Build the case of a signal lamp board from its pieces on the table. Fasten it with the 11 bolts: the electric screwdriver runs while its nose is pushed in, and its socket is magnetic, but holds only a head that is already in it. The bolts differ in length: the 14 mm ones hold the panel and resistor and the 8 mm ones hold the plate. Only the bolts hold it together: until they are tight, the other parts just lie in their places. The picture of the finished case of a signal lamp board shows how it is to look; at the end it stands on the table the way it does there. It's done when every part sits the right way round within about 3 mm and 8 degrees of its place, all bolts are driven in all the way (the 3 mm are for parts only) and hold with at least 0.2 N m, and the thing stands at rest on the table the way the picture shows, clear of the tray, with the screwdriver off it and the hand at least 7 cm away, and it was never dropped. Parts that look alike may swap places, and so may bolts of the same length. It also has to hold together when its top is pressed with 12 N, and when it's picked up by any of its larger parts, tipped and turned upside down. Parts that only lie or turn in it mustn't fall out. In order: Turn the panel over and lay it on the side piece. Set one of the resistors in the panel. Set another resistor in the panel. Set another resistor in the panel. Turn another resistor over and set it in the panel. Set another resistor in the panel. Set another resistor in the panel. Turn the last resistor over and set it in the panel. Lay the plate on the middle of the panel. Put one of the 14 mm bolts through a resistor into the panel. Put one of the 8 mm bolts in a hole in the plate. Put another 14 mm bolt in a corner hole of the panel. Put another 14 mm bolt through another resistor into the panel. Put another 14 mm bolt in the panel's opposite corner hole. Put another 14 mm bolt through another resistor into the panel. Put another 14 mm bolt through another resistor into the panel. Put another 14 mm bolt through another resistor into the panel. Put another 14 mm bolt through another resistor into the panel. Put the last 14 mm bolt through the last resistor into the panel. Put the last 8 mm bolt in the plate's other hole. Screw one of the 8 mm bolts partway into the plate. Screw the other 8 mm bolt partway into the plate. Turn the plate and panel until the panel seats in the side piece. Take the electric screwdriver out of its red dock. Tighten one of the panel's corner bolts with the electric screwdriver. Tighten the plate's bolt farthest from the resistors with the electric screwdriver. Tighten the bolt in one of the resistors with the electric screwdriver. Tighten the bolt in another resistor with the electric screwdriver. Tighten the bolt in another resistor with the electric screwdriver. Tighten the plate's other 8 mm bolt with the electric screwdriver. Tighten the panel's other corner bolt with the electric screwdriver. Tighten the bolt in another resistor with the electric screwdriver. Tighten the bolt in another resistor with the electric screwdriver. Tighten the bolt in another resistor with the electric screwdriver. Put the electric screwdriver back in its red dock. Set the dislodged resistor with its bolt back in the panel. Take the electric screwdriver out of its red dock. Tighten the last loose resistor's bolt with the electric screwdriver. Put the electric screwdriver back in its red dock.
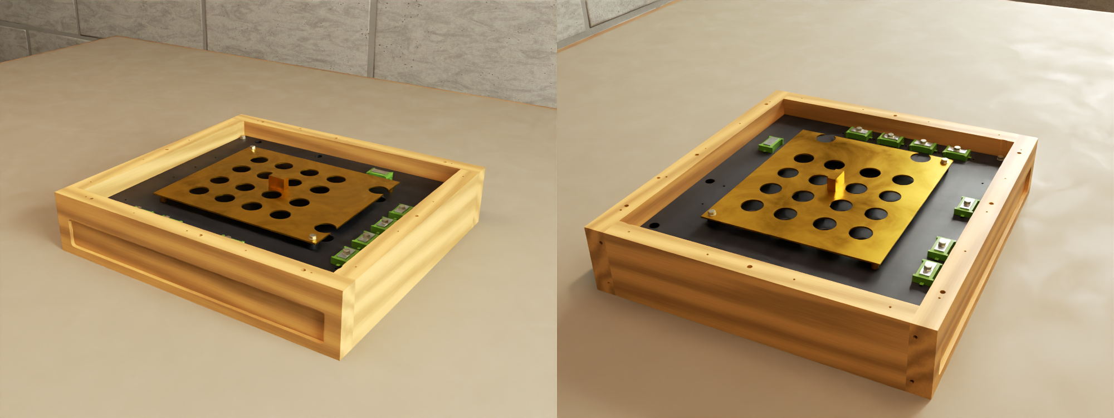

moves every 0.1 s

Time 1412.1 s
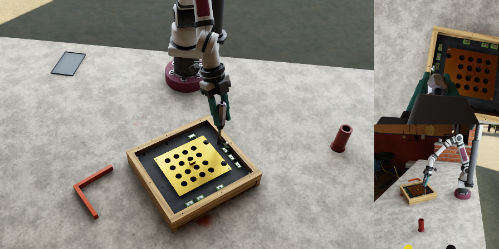C548 R521706435522594473420502440029

R500497500
R500495500
R500496500
hold
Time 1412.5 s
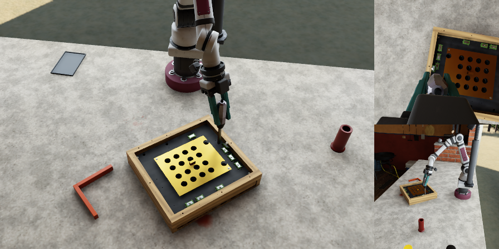C548 R521705435522594473420502440029

R500499500
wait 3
R500500499
R499501499
R499502500
R500502501
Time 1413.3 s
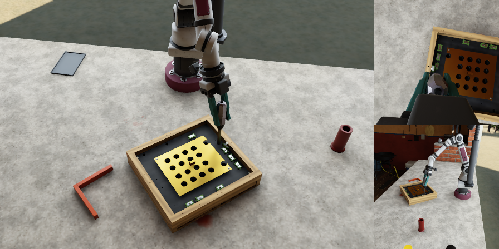C548 R521705435522594473420502440029

hold
R500501500
R500500500
hold
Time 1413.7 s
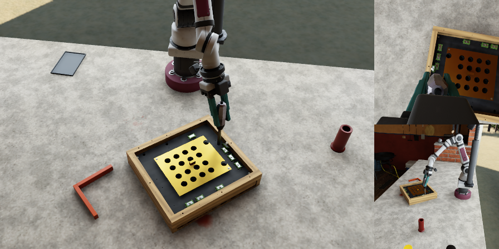C548 R521706435522594473420502440029

hold
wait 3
R500497500
R500495500
hold
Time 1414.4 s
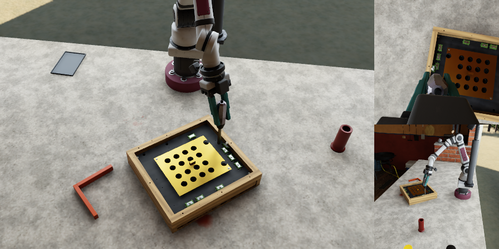C548 R521705435522594473420502440029

R500498499
hold
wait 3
R500500500
R499501500
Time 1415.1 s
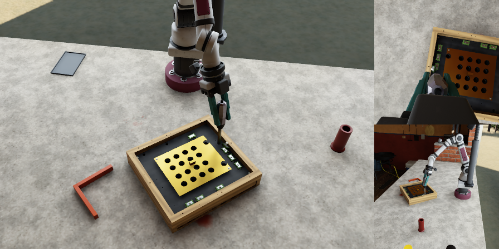C548 R521705435522594473420502440029

R499502500
R500502501
R500502501
hold
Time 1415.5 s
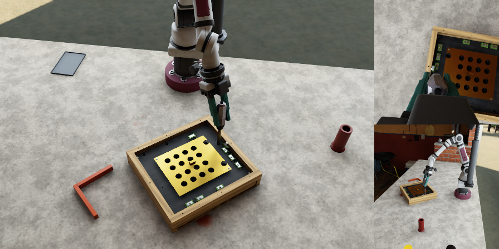C548 R521706435522594473420502440029

R500500500
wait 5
R500497500
R500494500
hold
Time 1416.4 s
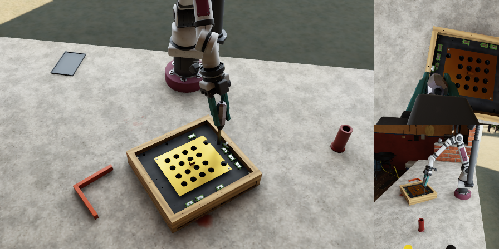C548 R521705435522594473420502440029

hold
R500499500
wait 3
R500500500
R500501499
R500502500
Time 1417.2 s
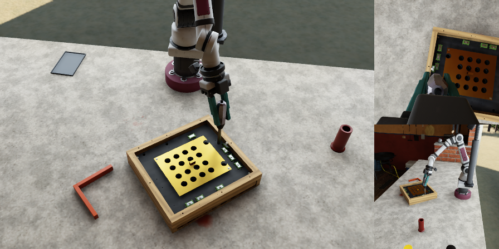C548 R521705435522594473420502440029

R500502501
R500502501
hold
hold
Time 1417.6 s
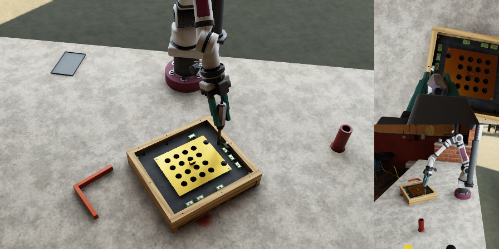C548 R521706435522594473420502440029

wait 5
R500497500
R500494501
hold
R500498500
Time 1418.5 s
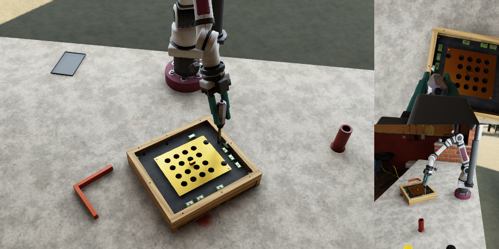C548 R521705435522594473420502440029

hold
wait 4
R500498500
R500496500
R500495500
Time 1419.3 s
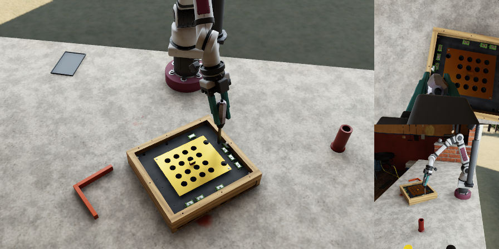C548 R521704435522594473420502440029

R500495500
R500492500
R500487500
R500478500
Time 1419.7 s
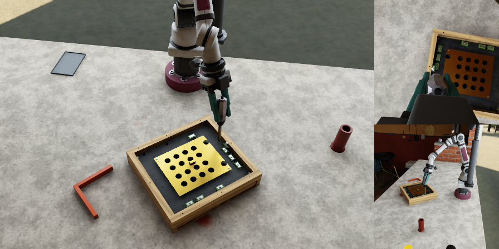C548 R521701435522594473420502440029

R499472501
R499479501
R500491500
hold
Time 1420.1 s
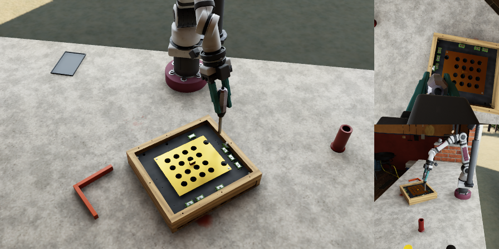C548 R521692436522594473420502440029

hold
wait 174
R501499500
R506499500
R513499499
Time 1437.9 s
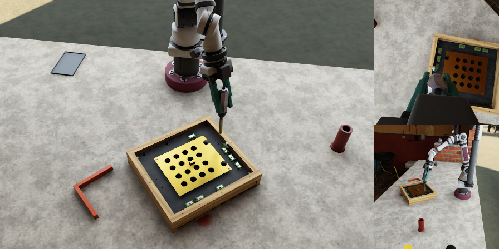C548 R522692436522594473420502440029

R525498499
R536497499
R544496498499501500500
R550496499
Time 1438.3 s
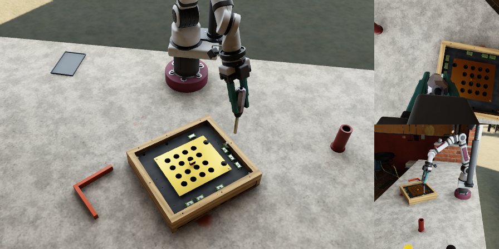C548 R536692435520594473419500441029

R553497500
R554497501
R554496501500501498500
R555496501
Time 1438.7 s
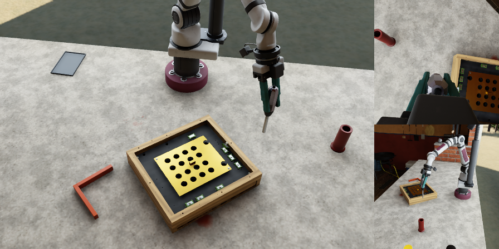C548 R556691435520594473419500442029

R555495501
R555495502
R555495502499501499500
R556496503
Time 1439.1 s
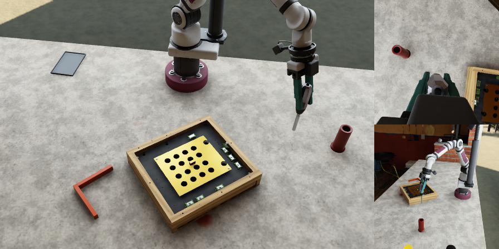C548 R582689436519594472418500443029

R556496505500501498500
R556496506
R556495507
R555494506499500499500
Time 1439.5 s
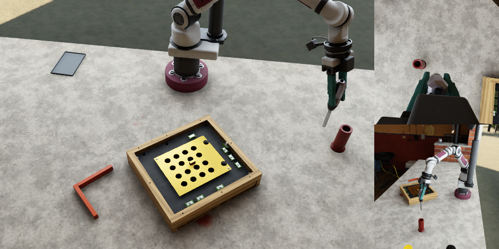C548 R603688439519594473417501444029

R550496506
R542501505499501498500
R526509502
R511515500
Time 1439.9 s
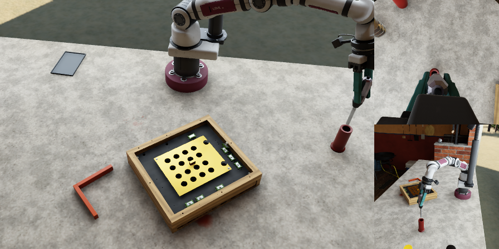C548 R621688442519594472417501445029

R503517500
R501517500
R500516500
R500517500
